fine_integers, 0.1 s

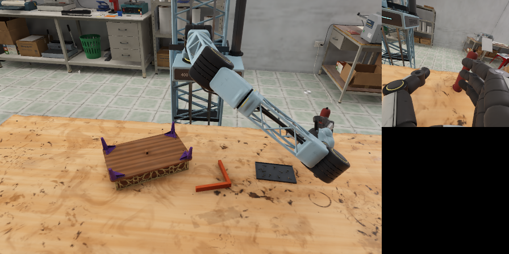R 498 456 153, -98 10 -16, 8 99 15, 72, tips 0 -49 176, 30 46 178, 0 46 178, -30 46 178. Camera 1359 60 702, -83 -6 -56, -8 100 2
49816,45584,15251,435,-17393,-1866,7166,0,-4942,17570,3034,4624,17783,0,4555,17780,-3034,4594,17783

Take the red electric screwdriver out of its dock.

47626,50541,14645,-1209,-16126,-2021,7166,0,-4889,17568,3034,4701,17785,0,4613,17783,-3034,4653,17785
